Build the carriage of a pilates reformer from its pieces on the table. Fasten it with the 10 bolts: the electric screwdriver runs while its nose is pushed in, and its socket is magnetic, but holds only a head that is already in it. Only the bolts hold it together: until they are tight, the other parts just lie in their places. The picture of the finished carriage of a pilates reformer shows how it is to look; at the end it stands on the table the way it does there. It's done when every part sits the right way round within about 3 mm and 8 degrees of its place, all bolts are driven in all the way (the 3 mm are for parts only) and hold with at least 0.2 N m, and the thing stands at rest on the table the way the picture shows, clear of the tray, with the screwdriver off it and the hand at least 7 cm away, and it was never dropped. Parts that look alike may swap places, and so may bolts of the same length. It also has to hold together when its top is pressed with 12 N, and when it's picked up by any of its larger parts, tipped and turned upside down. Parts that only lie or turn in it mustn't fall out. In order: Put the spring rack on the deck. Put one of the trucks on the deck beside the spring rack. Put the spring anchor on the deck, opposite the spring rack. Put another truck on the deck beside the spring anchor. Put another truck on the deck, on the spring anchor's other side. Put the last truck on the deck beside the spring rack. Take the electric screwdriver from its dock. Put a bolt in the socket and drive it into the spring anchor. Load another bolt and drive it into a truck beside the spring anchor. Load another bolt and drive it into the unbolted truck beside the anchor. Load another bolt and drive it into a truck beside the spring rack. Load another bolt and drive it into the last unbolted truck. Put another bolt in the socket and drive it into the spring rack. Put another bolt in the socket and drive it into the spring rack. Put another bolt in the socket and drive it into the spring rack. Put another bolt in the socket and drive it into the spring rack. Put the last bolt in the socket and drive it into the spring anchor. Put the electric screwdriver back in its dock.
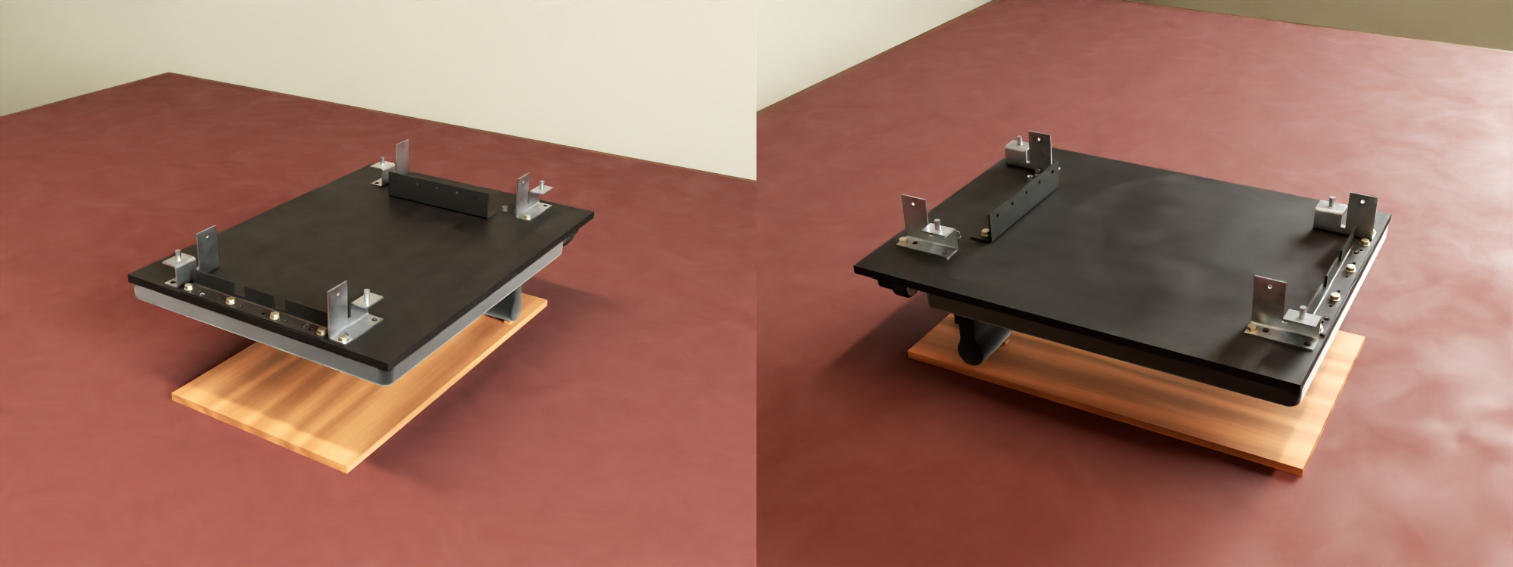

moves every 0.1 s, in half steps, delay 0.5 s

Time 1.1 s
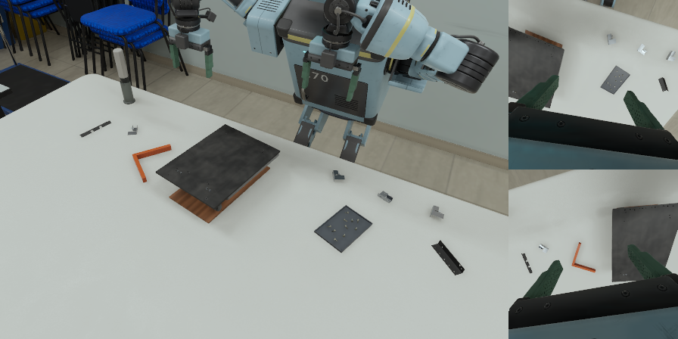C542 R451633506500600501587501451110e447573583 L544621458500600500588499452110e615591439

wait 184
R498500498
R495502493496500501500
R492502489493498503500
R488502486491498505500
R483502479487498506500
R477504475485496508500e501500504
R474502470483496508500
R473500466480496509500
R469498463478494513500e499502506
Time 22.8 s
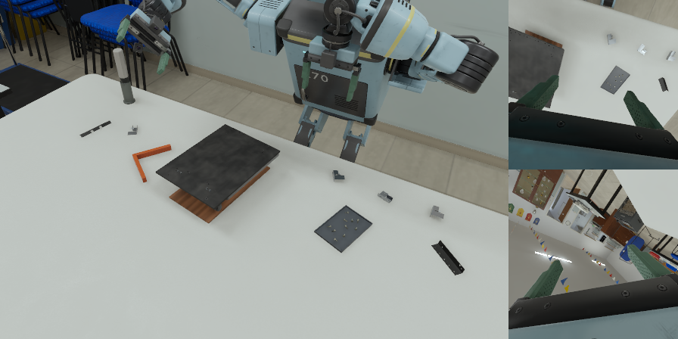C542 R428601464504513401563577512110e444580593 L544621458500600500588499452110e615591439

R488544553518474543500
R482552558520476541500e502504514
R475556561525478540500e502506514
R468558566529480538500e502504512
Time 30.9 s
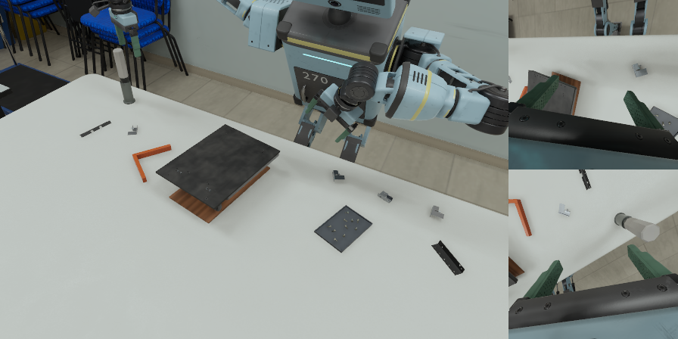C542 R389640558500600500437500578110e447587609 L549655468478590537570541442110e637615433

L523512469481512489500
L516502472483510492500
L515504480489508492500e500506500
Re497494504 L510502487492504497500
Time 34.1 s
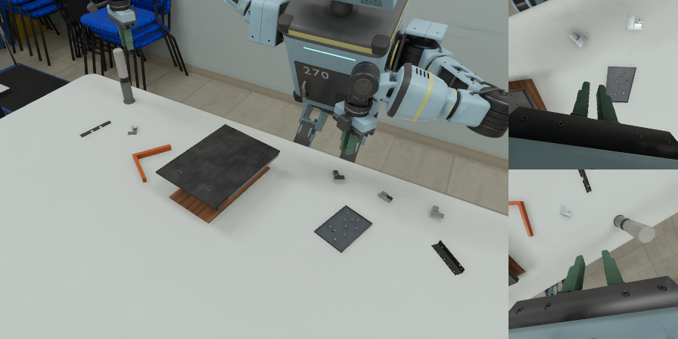C542 R388638558500600499436501577030e446582609 L563660449499600499552500415014e638616434

R500436500e493422509 L500434500e504440529
R500444500e491424509 L500444500e503446535
R498454500e489432508 L500456500e503456539
R498468498e487442506 L500470500e502470541
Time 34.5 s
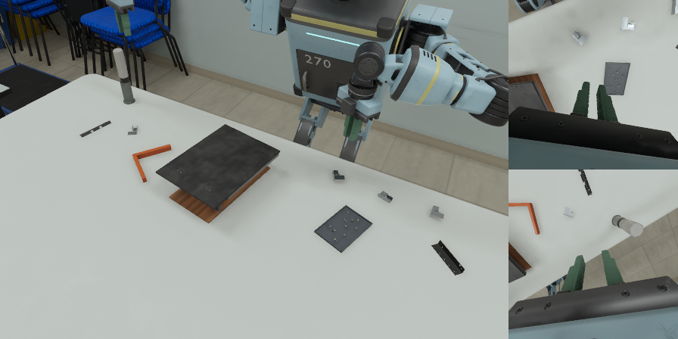C542 R389625558499600498436501577030e448570609 L563647449499600498552499415014e637609435

R498486498502500498500e488456502 L498486500502500498500e501488538
R498504498e486476498 L498502500e498504530
R498508498502500498500 L500508500502500498500
L500506500
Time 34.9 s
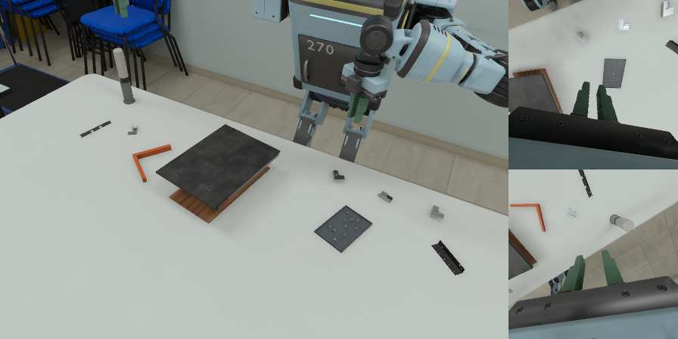C542 R389610558499600498436501577030e450556608 L563632449498600498552499415014e638597438

hold
hold
hold
B501499501
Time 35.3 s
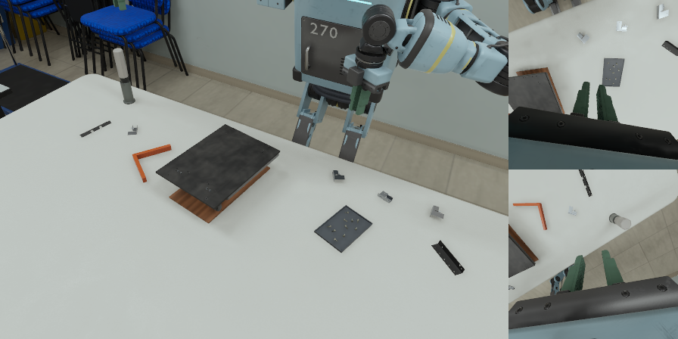C542 R389606558500600499436501577030e448547607 L563628449499600499552500415014e638593442

B503495503
B506489507
B509482511
B513477514
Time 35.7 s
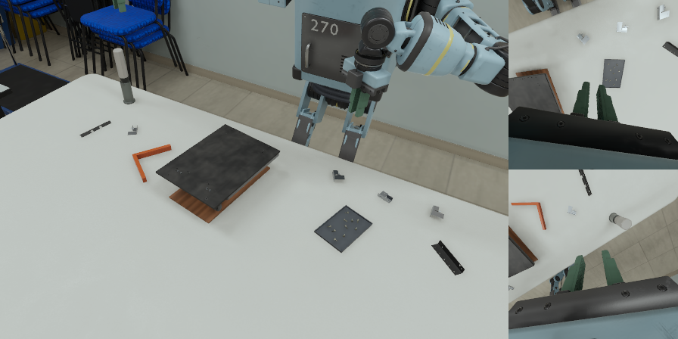C542 R388607558500600499436500577030e448547606 L563629449500600500552500415014e638594443

B516472517
B518469519
R498500498 B519467521
B519466521
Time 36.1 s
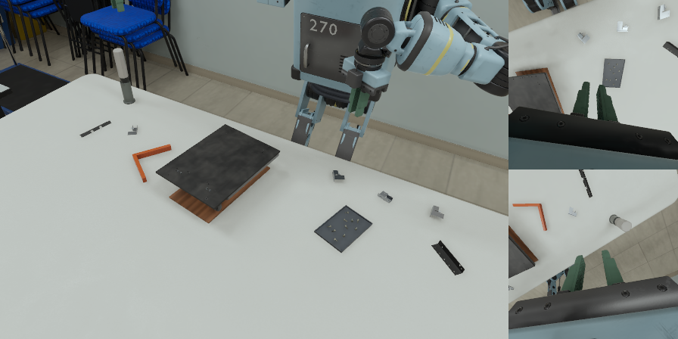C542 R387606556500600499435500576030e445547605 L562629449499600500553500415014e637594443

B519466521
B518468521
B517470519
B515473517
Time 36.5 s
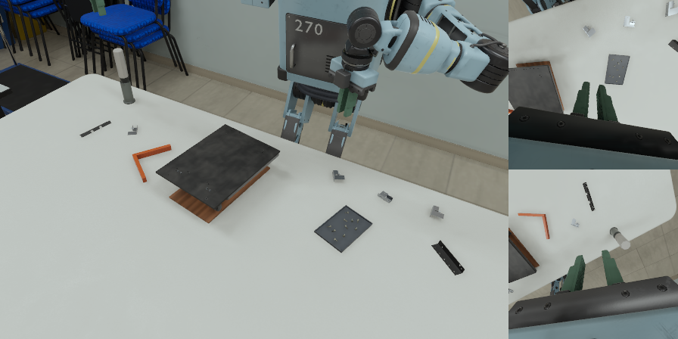C542 R373607546500600499432500573030e430547598 L554629448499600500557500418014e629594446

B513477514
B510483511
B506489507
B503495503
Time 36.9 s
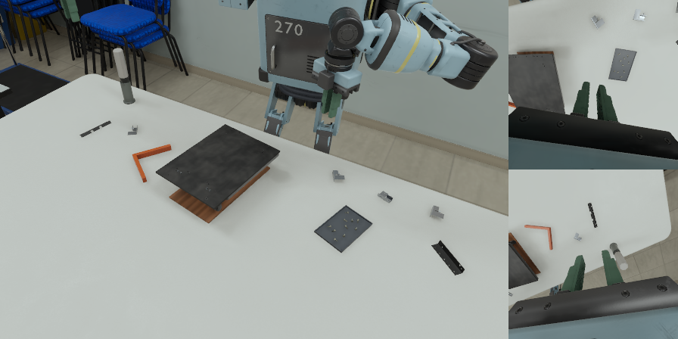C542 R357607532500600499427501568030e411547588 L544629446500600500562500422014e619594450

hold
hold
hold
hold
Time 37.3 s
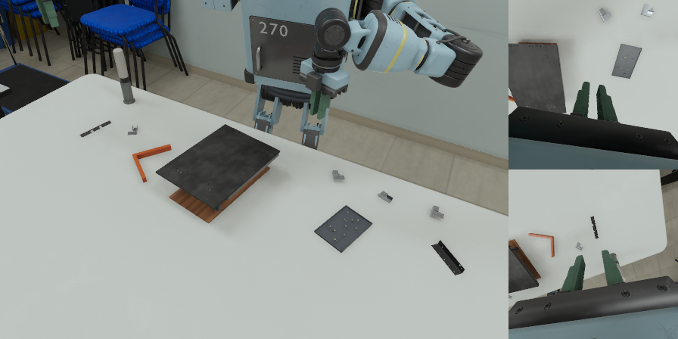C542 R347607522500600499424501565030e398547580 L537629445500600500566500425014e612594451

hold
hold
hold
hold
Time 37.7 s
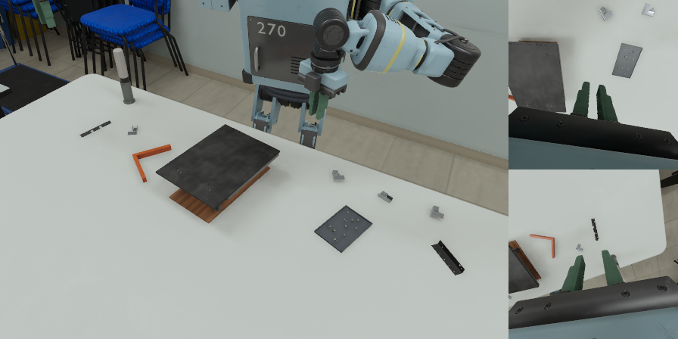C542 R346607521500600499424501565030e396547579 L537629444500600500566500425014e612594451

hold
hold
hold
hold
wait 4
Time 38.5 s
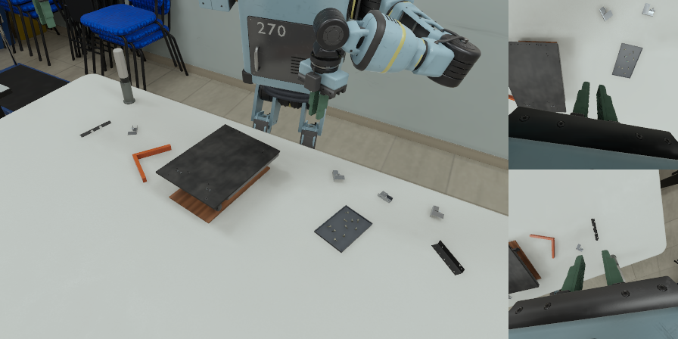C542 R346607521500600499424501565030e396547579 L536629444500600500566500425014e612594451

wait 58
R502510500
R502524500
R500540500
R498552502
R498570502
R500588500
R500598500498500498500
R498596498
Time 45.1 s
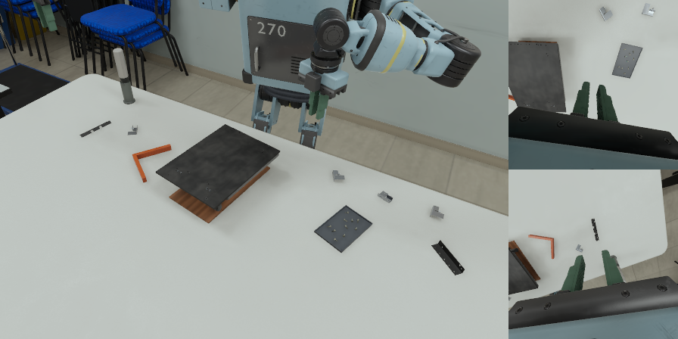C542 R346610521500600499424500565030e396548580 L536629444499600500566500425014e612594451

R498596498
R498598498
R498592500498500500500
R498580500
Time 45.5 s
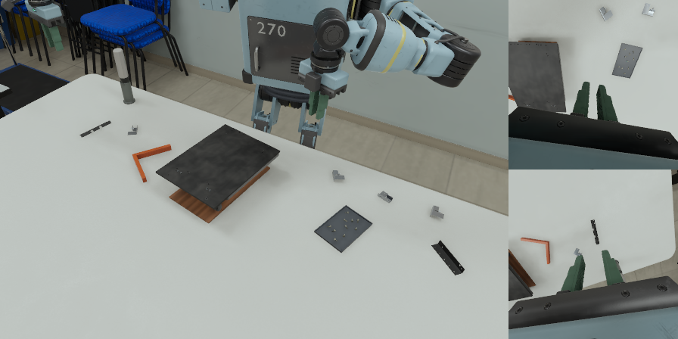C542 R346627521500600499424501565030e393554580 L536629444500600500566500425014e612594451

R500584500
R500590500
R500594502500500498500
R498596502498500498500
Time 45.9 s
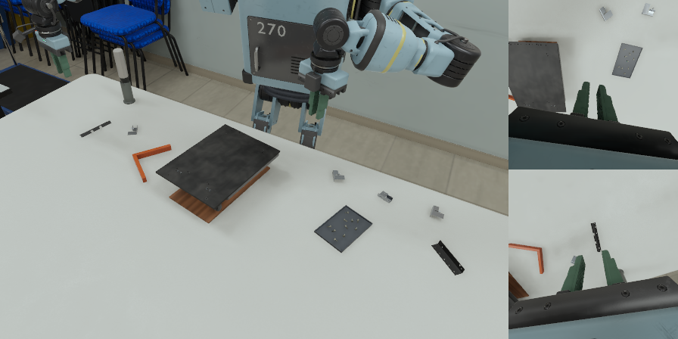C542 R346649521501600499424502565030e389563578 L536629444500600499566500425014e612594451

R498590500
R498578498
R498564498
R498548498
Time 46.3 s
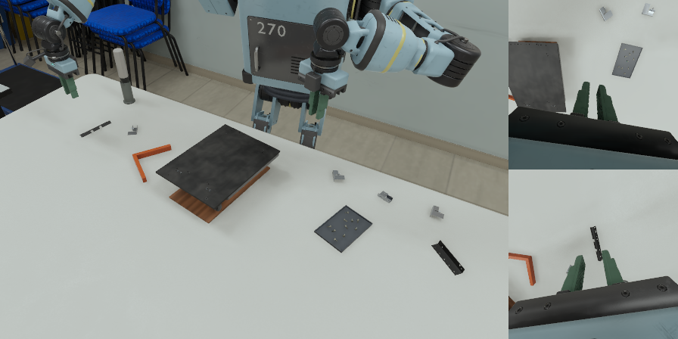C542 R346668521502600498424503565030e387571573 L536629444500600499566500425014e612594451

R500534500
R500524500
R500514500
hold
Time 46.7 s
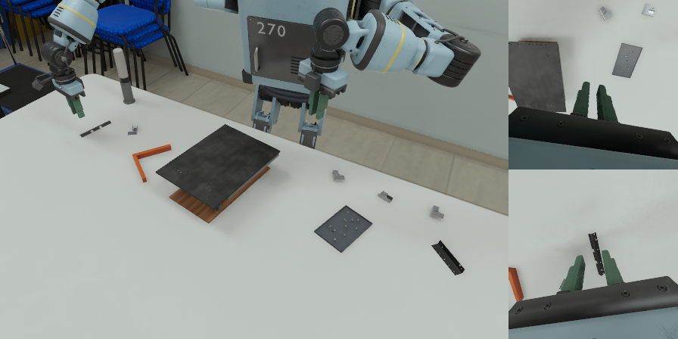C542 R345687521503600498424504565030e386581564 L536629444500600499566500425014e612594451

hold
hold
hold
hold
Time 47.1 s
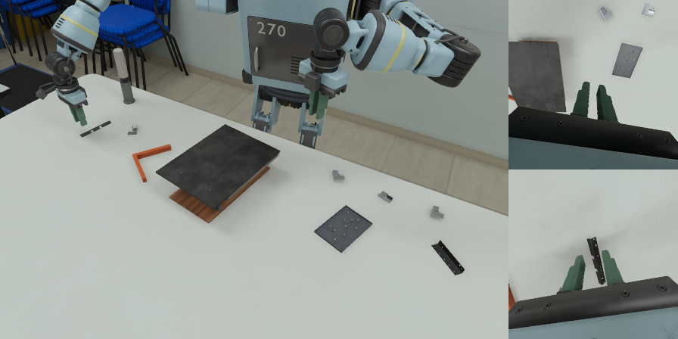C542 R345694521503600498424504565030e387586560 L536629444500600499566500425014e612594451

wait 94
R498498502
R495496503
R491492507500502502500
R486488510500504502500
R484484512500504502500
R480480515501504504500
R477478521501506504500
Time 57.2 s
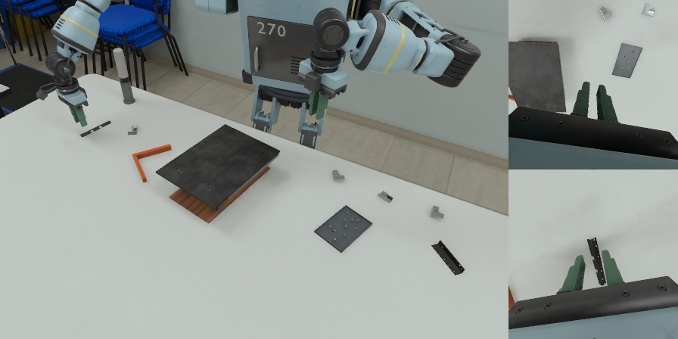C542 R345694521503600498424504565030e387587560 L536629444500600500566500425014e612594451

R476476525499506504500
R473474531499506504500
R473472533501508504500
R473474534501510504500
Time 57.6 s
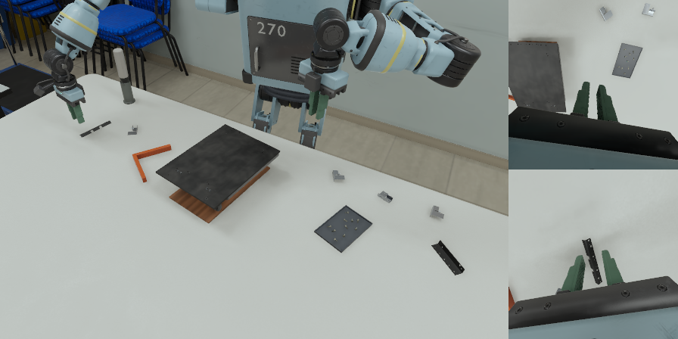C542 R342691523501600497425503566030e386585562 L536629444500600500566500425014e612594451

R475476537499510504500
R476476541499510504500
R478478543499510504500e502490531
R482484544500510502500 Le500500500
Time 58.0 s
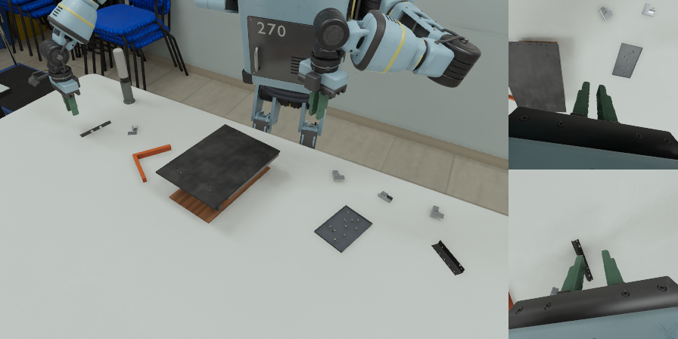C542 R337686528498600497428500569030e386583567 L536629444499600500566500425014e612594451

R486486542500510502500e501498533
R491498545502510500500 Le499510496
R491488535500508500500e503500533
R500508542503506496500
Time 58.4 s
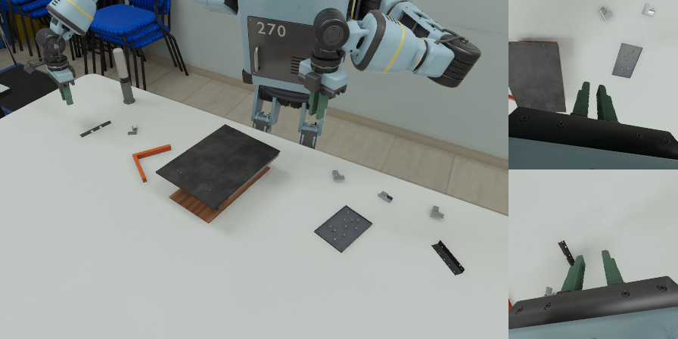C542 R331680536495600498434498575030e386581574 L536629444499600500566500425014e612594451

R498500530498506500500e504510531
R506512529500504498500
R509516523501502496500e505522525
R512520518501502496500e503530523 Le499508494
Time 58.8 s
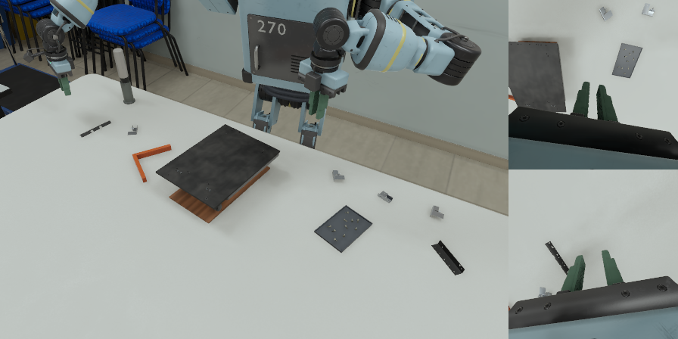C542 R328676545493600497440498580030e387580582 L536628444499600499566500425014e612592452

R511520510501500496500
R516522500499498496500
R519520493499498496500
R522526489499498494500e505538509
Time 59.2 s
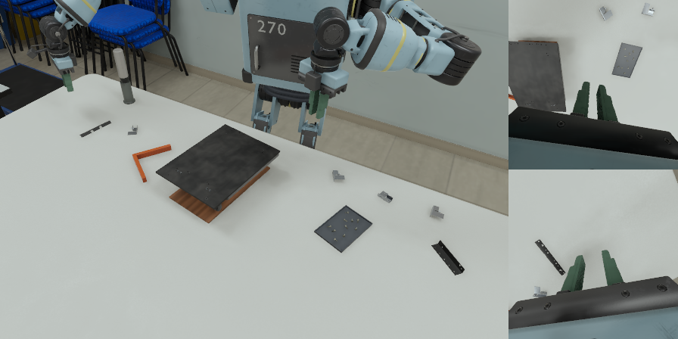C542 R328678553494600498443499582030e387583588 L536628444499600499566500425014e612593452

R519526480499496494500e504540503
R520524473499494496500e501532494
R521522469499492496500e501528490
R520518462499492496500
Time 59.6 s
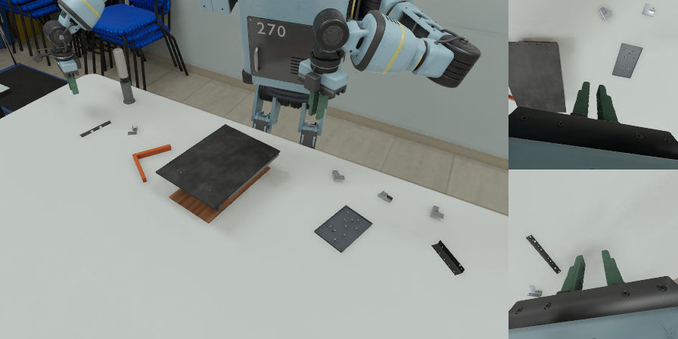C542 R331683555498600498443500582030e388588592 L536629444499600499566500425014e612594451

R520520458500492498500e501530482
R520520458500492498500
R515506454498490500500e499516480
R516508456500490498500
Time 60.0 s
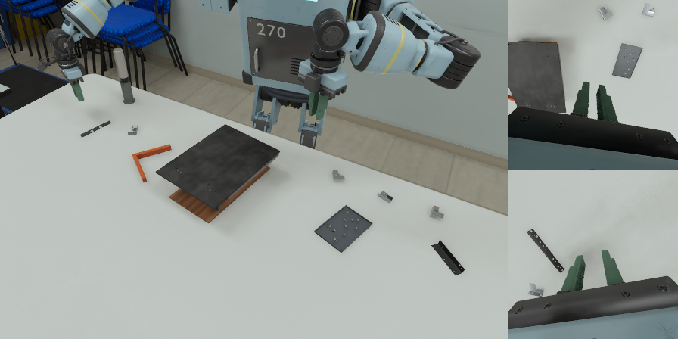C542 R335689552502600498440503580030e389596593 L536629444500600500566500425014e611595451

R514504456500490500500e497514477
R514504458500492500500
R510498457500492502500
R508494461500492502500e499504480
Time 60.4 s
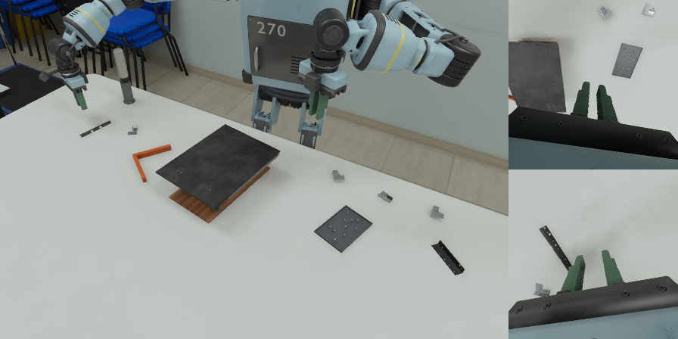C542 R339692543504600497436505576030e389602589 L536629444500600500566500425014e612593451

R509498467500492500500
R507498469500494502500
R506496473500494502500
R506494475e500498486
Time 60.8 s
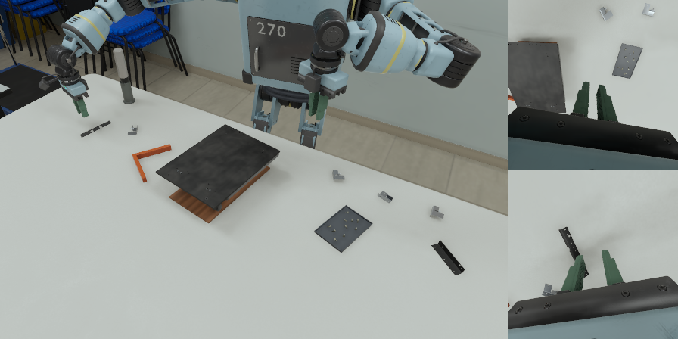C542 R343694533505600498430505571030e389606585 L536630444500600500566500425014e612594451

R503496482500496502500
R502498488
R503500492500498500500
hold
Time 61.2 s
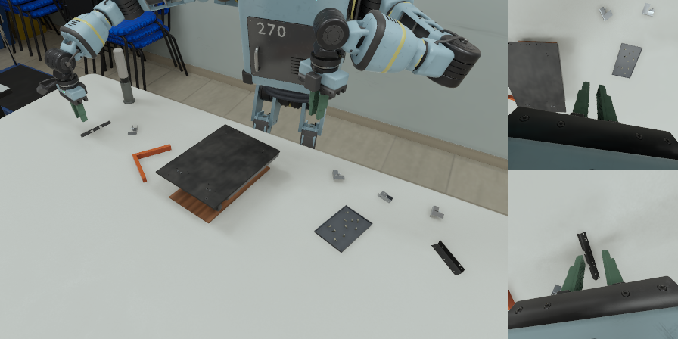C542 R344693525504600498426504567030e388607580 L536629444500600500566500425014e612594451

hold
hold
hold
hold
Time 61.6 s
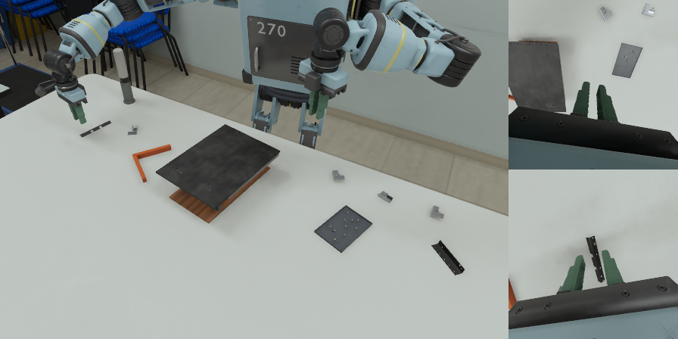C542 R345692521503600498424503565030e388607578 L536629444500600500566500425014e612594451

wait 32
R500506500
R500516500
R502530502
R502540502
R502544502
R502542500
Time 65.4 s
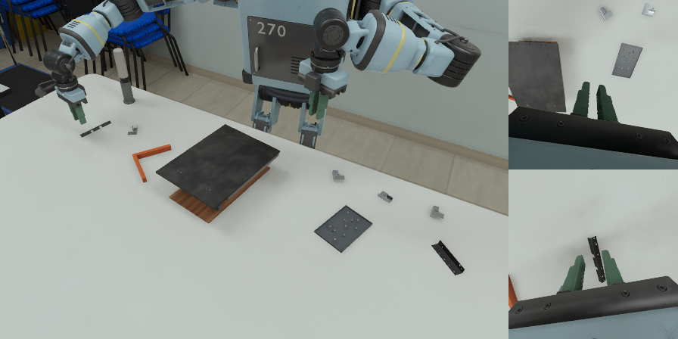C542 R345692521503600498424504565030e388607578 L536629444500600500566500425014e612594451

R502536498
R502526498
R500516500
R500508500
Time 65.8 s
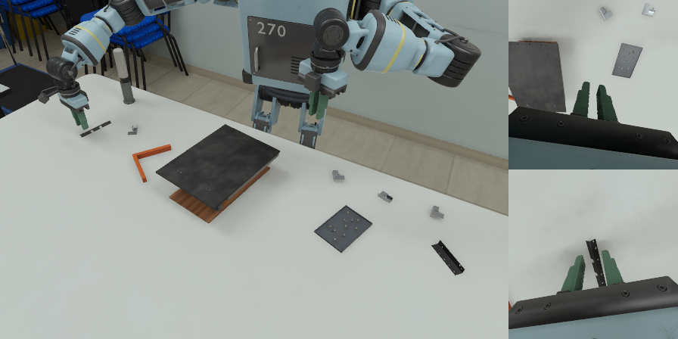C542 R345699521503600498424504565030e389610576 L536629444500600500566500425014e612594451

R500506500500500500470
hold
hold
hold
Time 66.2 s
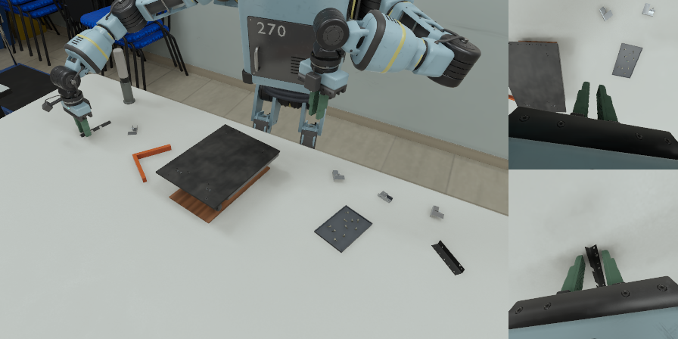C542 R346706521503600498424504565030e390615573 L536629444500600500566500425014e612594451

R505510497500498500500
hold
hold
hold
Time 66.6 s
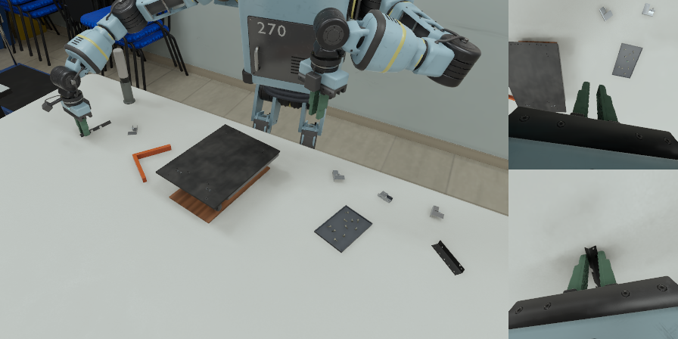C542 R345705521503600498424503565016e391615573 L536629444499600499566500425014e612594451

hold
hold
R505508497
R505508497498500502500
R504506499495500503500
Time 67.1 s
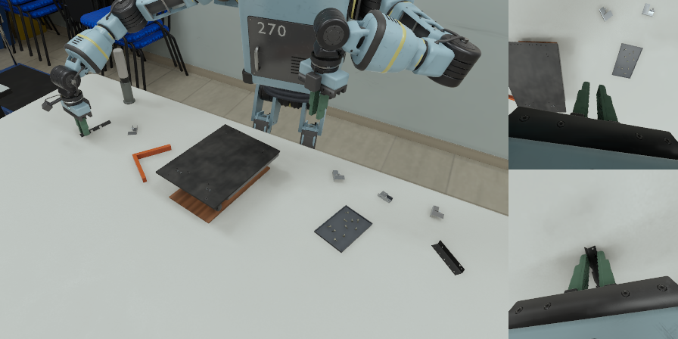C542 R345705521502600498424503565016e391615573 L537629444499600500566500425014e612594451

R504504499489500508500
R504504499482500516500
R502504498477500519500
R502504498477500519500
R502504498482500516500
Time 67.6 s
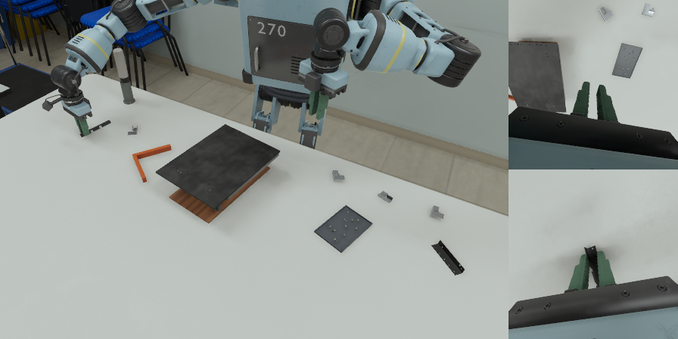C542 R345705521501600497424503565015e390615573 L536629444499600500566500425014e612594451

R502504498486498510500
hold
R502506498498500502500
hold
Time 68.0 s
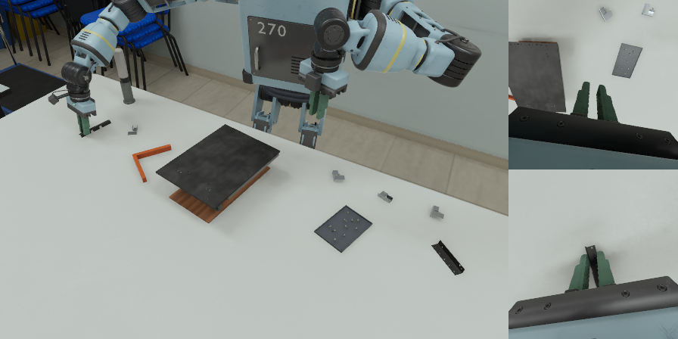C542 R345704521489598482424503565014e389610582 L537629444499600499566500425014e612594451

hold
hold
hold
hold
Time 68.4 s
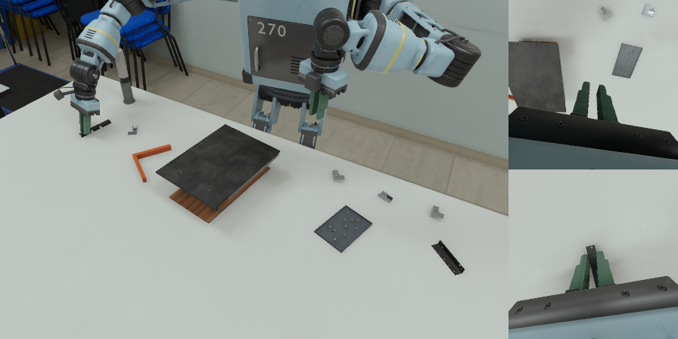C542 R346704521482595474424503565014e389606587 L537629444499600500566500425014e612594451

R502506500
R502498500 L494502499502492502500e502494500
R502486500 L486504498505482507500e506486501
R502462500 L474506496512466516500
R500440500 L464510495519448523500
R502430500 L456514494525436524500
R502424498500500498500 L451512491531428525500
R500422500 L449512491537428523500
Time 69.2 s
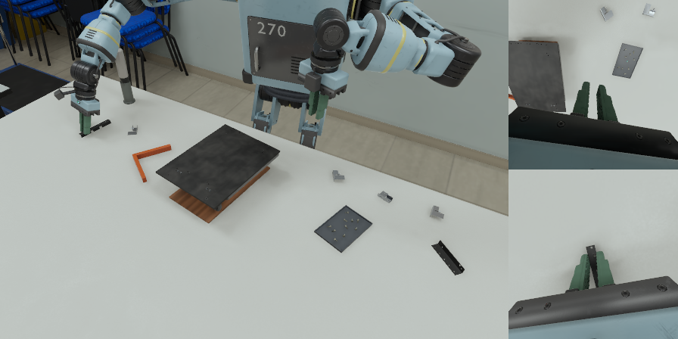C542 R346704521482595474424503565013e389605587 L536629444499600500568501427014e612593451

R500422502 L451512489541430522500
R500422502 L449512491546430521500
R500424498500500498500 L449512491550434517500
R513434492497504492500 L449510491555438514500
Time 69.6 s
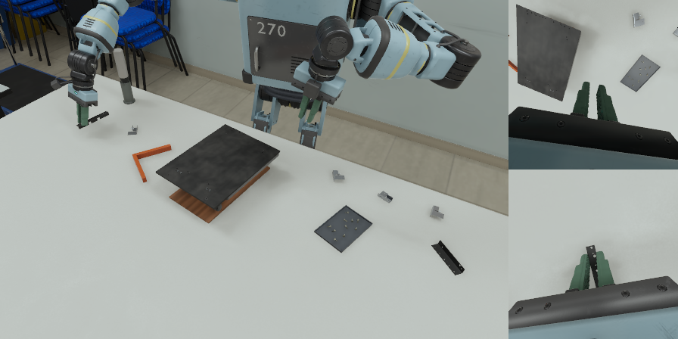C542 R346693521482595474424503565013e388597590 L529631443483598510588520457014e612596452

R531446482496510483500 L451510489559440512500
R553464471494518473500 L453510489557446510500
R572478460494524461500 L457510492555454508500
R584492451495528453500 L457508492560458507500
